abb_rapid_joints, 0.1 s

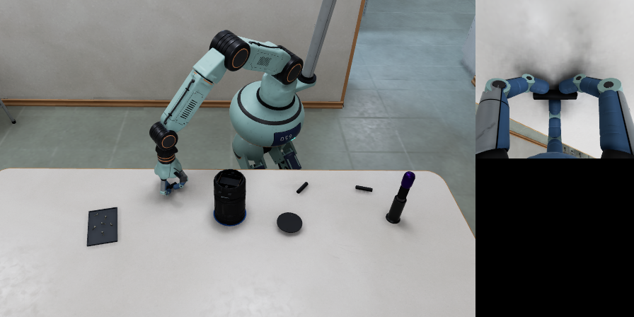R joints 78 52 84 15 43 21, 78 -575 0, 0 0 -100, -34 -94 0, 18, tips 0 -18 132, 14 7 132, -15 9 132. Torso joints 205. Base. Camera 1106 -959 1109, -62 41 -66, 54 84 1
MoveAbsJ [78.3,51.5,84.0,14.8,43.3,20.8], vmax, fine, tool0;
g_MoveTo 18.1;
Set_thumb [0.0,-17.5,131.5];
Set_index [14.3,7.1,131.8];
Set_middle [-15.2,8.9,132.5];
Set_torso [205.0];
Set_base [0.0,0.0,0.0];

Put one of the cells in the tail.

MoveAbsJ [78.3,51.2,83.9,14.6,43.7,21.0], vmax, fine, tool0;
g_MoveTo 3.3;
Set_thumb [0.0,-16.4,131.0];
Set_index [12.5,6.9,130.0];
Set_middle [-12.0,7.1,130.3];
Set_base [-0.1,-0.2,0.0];
